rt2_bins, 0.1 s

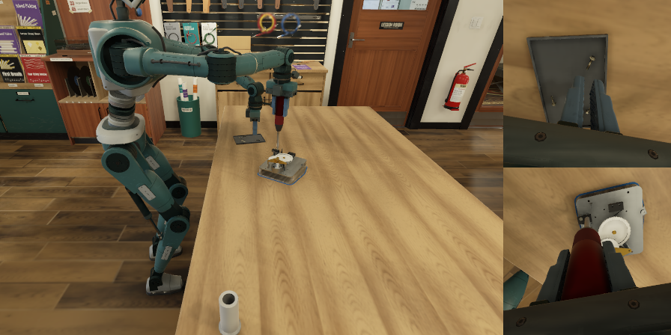R 573 -205 228, 0 0 -100, 73 -68 0, 36. L 535 34 50, 0 0 -100, -27 -96 0, 9. Base. Camera 204 -1240 605, 21 84 -50, 97 -23 1

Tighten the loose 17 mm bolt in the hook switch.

0 128 128 128 128 128 128 254 128 128 128 128 128 128 233 128 128 128
